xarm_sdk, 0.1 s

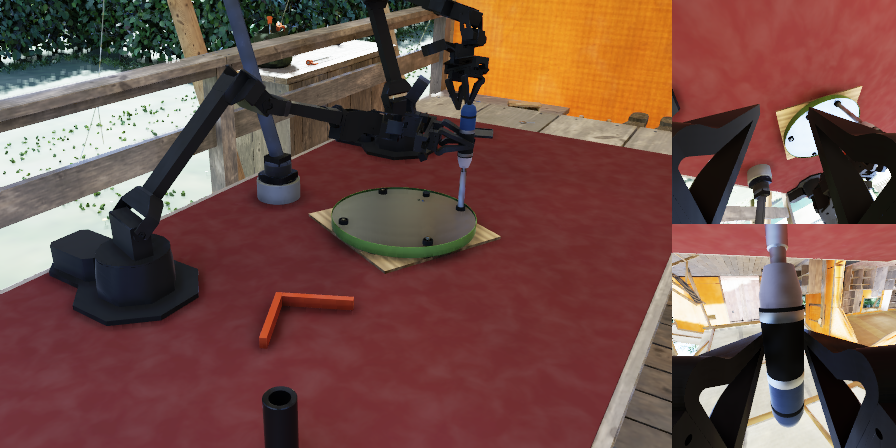R 410 111 179, 94 32 -11, -32 95 0, 31. L 296 336 190, 12 -33 -94, 76 -58 30, 44. Camera 879 -1085 589, -50 75 -43, 83 55 0
right.set_servo_cartesian([409.6, 111.4, 179.3, -178.6, 83.8, -159.9])
right.set_gripper_position(402)
left.set_servo_cartesian([295.8, 335.8, 190.3, 162.0, 10.4, 49.1])
left.set_gripper_position(567)

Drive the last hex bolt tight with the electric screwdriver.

right.set_servo_cartesian([409.9, 111.1, 179.3, -178.6, 83.8, -159.9])
right.set_gripper_position(342)
left.set_servo_cartesian([295.8, 335.8, 190.2, 162.0, 10.4, 49.1])
